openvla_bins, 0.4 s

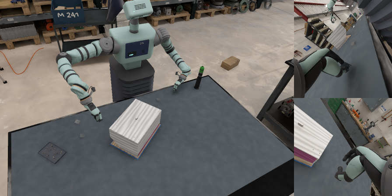R -283 120 1129, -5 72 69, 71 51 -48, 12, tips 15 22 91, 14 57 91, 5 37 63. L 239 -61 1719, -25 89 39, 47 -24 85, 0, tips 13 -34 103, 14 -46 104, 6 -38 52. Base. Camera 1151, 5 -72 -69

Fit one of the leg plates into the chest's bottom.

128 128 128 128 128 128 38 128 128 128 128 128 128 128 128 128 147 130 85 128 113 114 0 128 128 128 128 128 128 128 128 128 128 128 128
